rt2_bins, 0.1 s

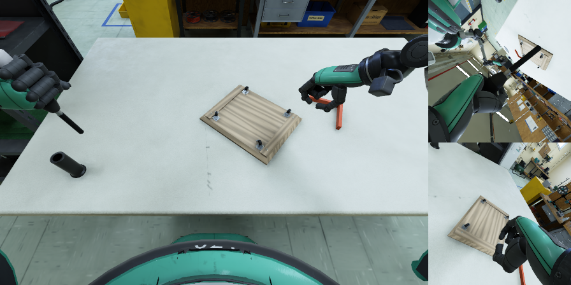R 468 -271 193, 0 0 -100, 71 70 0, 3, tips 17 34 106, 18 60 108, 6 44 74, -10 40 66, -22 39 59. L 417 295 344, 91 -41 -5, 42 89 16, 0, tips 34 -64 102, 20 -39 66, 6 -37 66, -10 -33 62, -22 -32 59. Base. Head 0 52. Camera 113 1 559, 54 0 -84, 0 -100 0

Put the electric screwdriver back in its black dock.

0 128 128 128 128 128 128 247 128 128 128 128 128 128 128 128 128 128 128 128 128 128 128 128 128 128 128 128 128 255 128 128 128 128 128 128 128 128 128 128 128 128 128 128 128 126 143 128 128 128
